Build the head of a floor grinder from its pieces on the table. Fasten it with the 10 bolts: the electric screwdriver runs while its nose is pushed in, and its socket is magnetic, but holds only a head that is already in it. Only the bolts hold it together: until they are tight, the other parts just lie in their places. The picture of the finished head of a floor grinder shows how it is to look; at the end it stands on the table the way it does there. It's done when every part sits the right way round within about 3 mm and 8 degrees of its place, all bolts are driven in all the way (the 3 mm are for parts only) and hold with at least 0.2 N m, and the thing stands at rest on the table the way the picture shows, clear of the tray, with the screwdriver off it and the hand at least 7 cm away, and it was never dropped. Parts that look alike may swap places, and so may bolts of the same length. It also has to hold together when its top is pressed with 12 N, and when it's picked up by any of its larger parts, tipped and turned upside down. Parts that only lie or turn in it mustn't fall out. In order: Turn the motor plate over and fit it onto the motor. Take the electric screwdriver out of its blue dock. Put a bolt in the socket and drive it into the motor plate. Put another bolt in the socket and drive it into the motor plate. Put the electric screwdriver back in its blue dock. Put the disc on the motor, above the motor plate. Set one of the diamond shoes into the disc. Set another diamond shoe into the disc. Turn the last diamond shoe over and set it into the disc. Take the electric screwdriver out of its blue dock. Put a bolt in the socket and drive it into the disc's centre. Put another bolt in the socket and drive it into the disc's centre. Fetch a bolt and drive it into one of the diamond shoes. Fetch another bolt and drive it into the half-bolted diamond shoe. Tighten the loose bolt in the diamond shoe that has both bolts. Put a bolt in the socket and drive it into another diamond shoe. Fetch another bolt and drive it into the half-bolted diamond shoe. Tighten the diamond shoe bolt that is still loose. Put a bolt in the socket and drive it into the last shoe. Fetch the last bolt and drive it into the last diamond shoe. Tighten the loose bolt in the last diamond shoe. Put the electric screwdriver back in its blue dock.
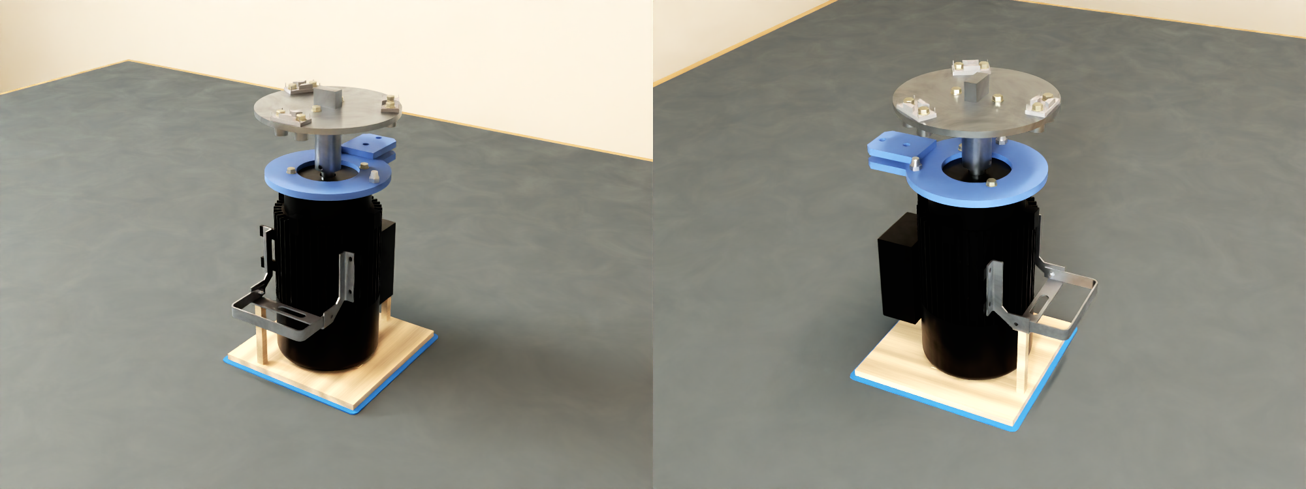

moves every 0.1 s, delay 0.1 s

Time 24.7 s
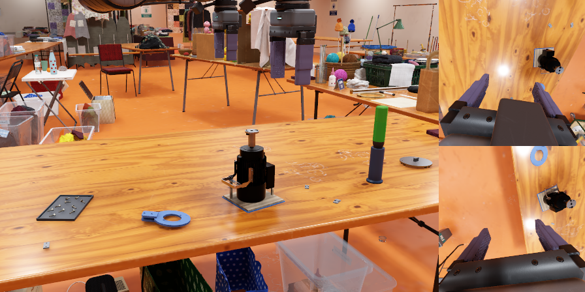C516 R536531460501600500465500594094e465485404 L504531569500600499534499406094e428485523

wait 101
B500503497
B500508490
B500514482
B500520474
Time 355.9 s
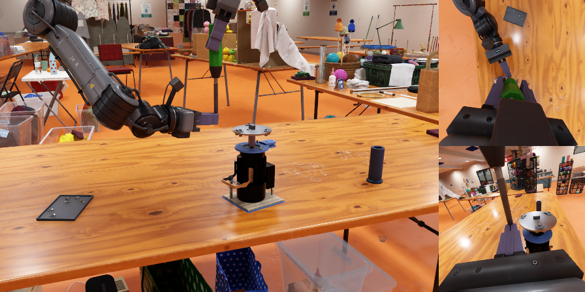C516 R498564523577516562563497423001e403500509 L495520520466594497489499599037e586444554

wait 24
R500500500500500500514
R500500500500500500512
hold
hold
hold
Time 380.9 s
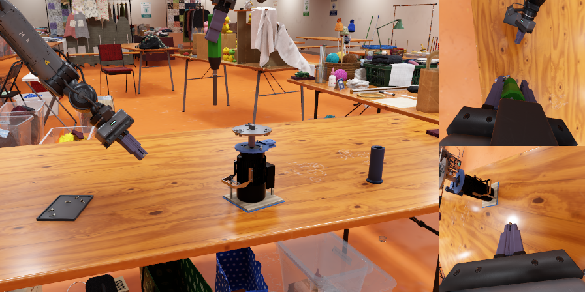C516 R452589522571570492444548433001e367479500 L495515520465594497490499599037e586441552

R524487500488492490500
R524487501487492490500
R524487501487493490500
R524488500487494491500
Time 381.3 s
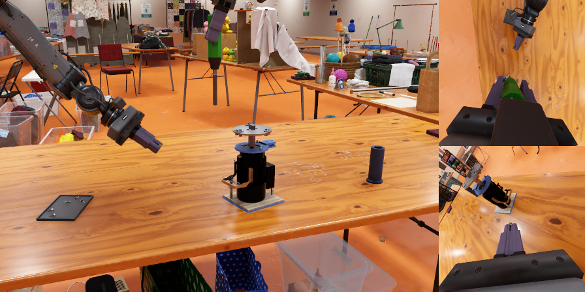C516 R462583522582557490461541417001e371483501 L495515520465594497490499599037e586441552

R524487500486494491500
R524487501486494491500
R523487501486495491500
R523487502486495490500
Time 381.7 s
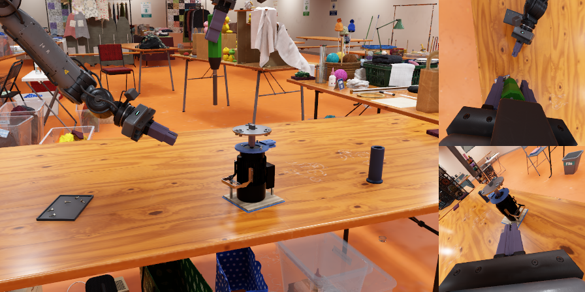C516 R473577522590542487474527407001e376487503 L495515520465594497490499599037e586441552

R523487502485496490500
R523486500485497491500
R525485500487498492500
R527485500489498493500e518509499
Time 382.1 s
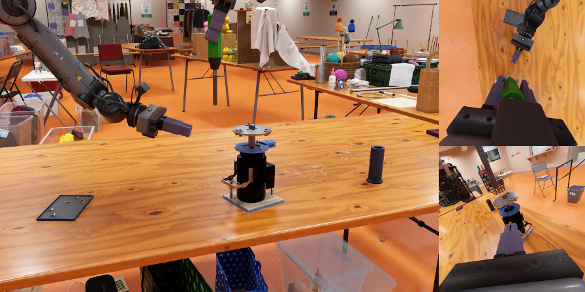C516 R483572523596525485483508402001e382492506 L495515520465594497490499599037e586441552

R528486500493499496500
R526488499497499498500
R519492499
R512495498500500500500
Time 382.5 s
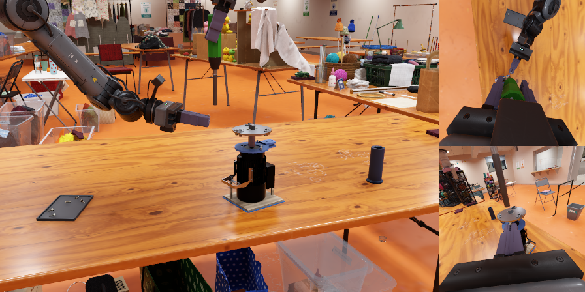C516 R495565523597517485485497401001e389495505 L495515520465594497490499599037e586441552

R506497499
hold
hold
hold
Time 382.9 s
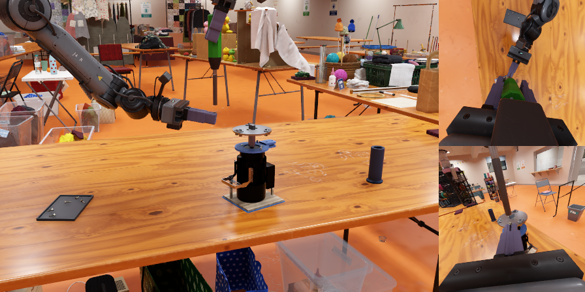C516 R499564522597517485485497401001e390495505 L495515520465594497490499599037e586441552

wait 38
L500501500
L501504500
L501506500
L501506500
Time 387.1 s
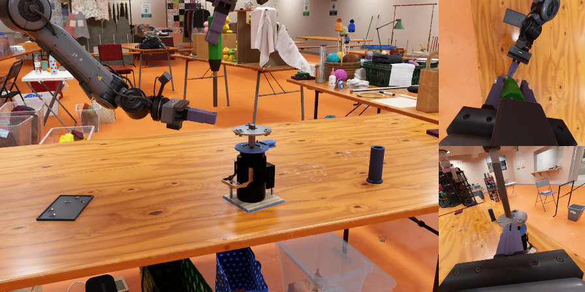C516 R499564522597517485485497401001e390495504 L495517520465594497490499599037e586441553

L500505500
L500504500
L500503500
hold
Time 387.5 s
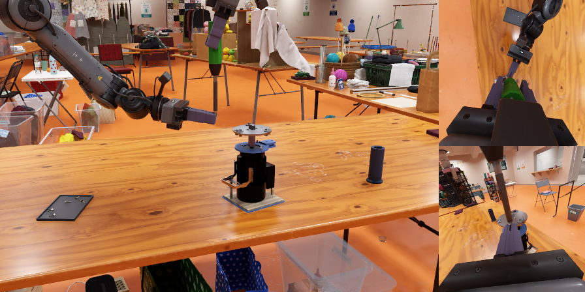C516 R499564522597517485485497401001e390495504 L495519520465594497490499599037e585443553

L500501500
L500502500
L500502500
R500499500 L501502500
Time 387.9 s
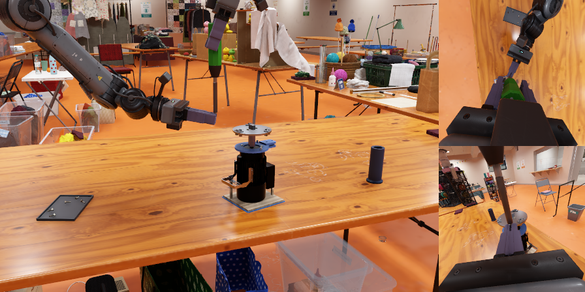C516 R499564522597517485485497401001e390495504 L495520520465594497490499599037e585444553

L501503500
L501504500
L501504500
L501504500
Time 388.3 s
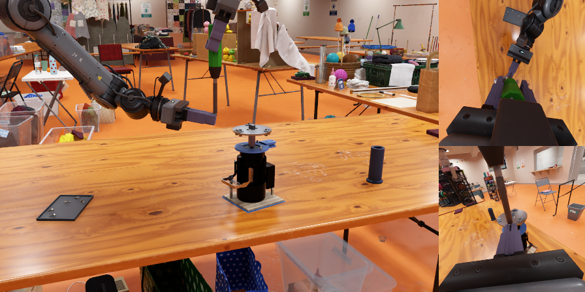C516 R498565522597518485485497401001e390495504 L495521520465594497490499599037e585444554

L501504500
L500503500
L500501500
L500498500
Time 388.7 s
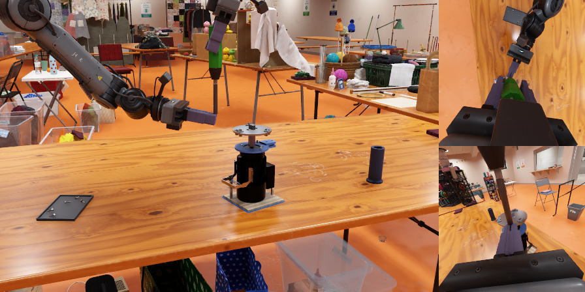C516 R499565522597518485485497401001e390495504 L495521520465594497490499599037e585445554

L500498500
L500498500
hold
hold
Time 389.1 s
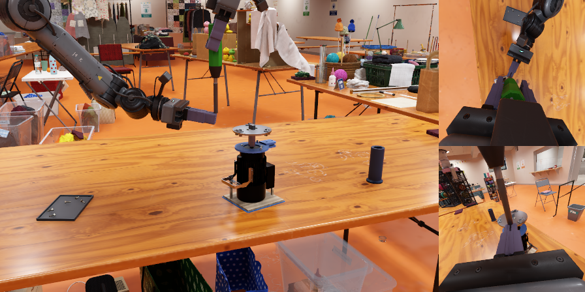C516 R499564522597517485485497401001e390495504 L495520520466594497490499599037e585444553

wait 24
R500500500500500500514
R500500500500500500510
hold
hold
hold
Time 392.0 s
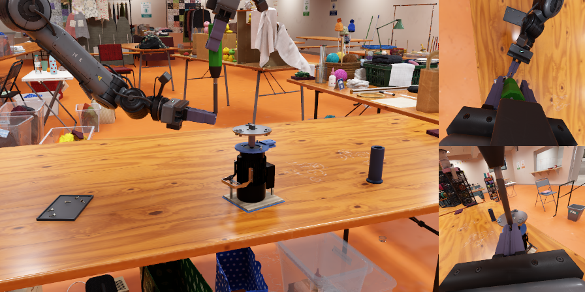C516 R499564522597517485485497401011e390495504 L495521520465594497490499599037e585444553

hold
R499500500
R495502501
R488504502
R479507502501500501500
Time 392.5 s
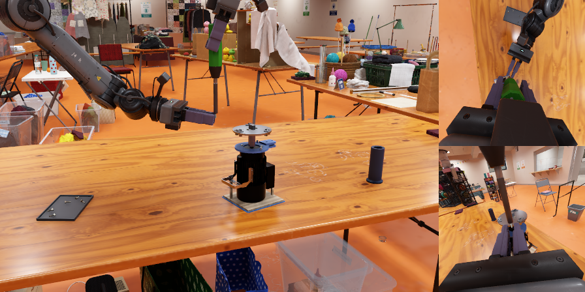C516 R497565523597517485485497401011e390495505 L495521520465594497490499599037e585444553

R473509501504500502504 L501499500
R473510500509500504500 L504499499
R476511500513500506500 L510499498
R477511500515500508497 L518498497
